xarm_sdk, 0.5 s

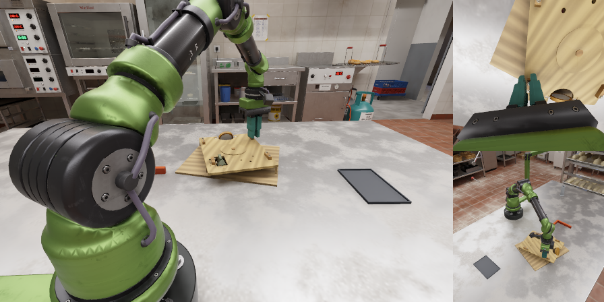R 502 -235 60, 0 0 -100, -44 90 0, 11. Camera -174 -122 314, 90 -2 -43, -3 -100 -1
arm.set_servo_cartesian([501.7, -234.8, 59.8, -180.0, -0.1, -153.6])
arm.set_gripper_position(101)

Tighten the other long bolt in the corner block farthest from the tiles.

arm.set_servo_cartesian([506.6, -236.8, 60.1, -180.1, -0.3, -108.1])
